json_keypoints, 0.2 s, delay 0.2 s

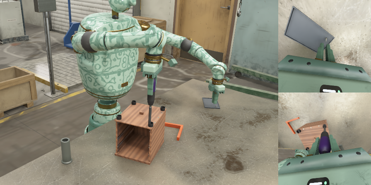R 607 -340 349, 0 0 -100, 34 -94 0, 31. L 572 371 43, 0 -1 -100, 84 -54 1, 8. Base. Camera 1248 -1213 809, -58 71 -40, 77 64 3
{"right": {"points": [606.6, -339.4, 468.7, 598.0, -316.0, 348.6, 615.2, -363.7, 348.8]}, "left": {"points": [572.1, 372.1, 162.9, 584.4, 363.2, 43.0, 560.5, 378.4, 42.8]}, "base": [0.0, 0.0, 0.000]}

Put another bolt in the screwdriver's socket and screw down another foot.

{"right": {"points": [607.4, -340.1, 470.5, 600.4, -320.8, 350.6, 614.3, -359.2, 350.5]}, "left": {"points": [572.4, 371.8, 163.0, 585.1, 362.7, 43.1, 560.4, 378.4, 42.9]}, "base": [0.0, 0.1, 0.000]}
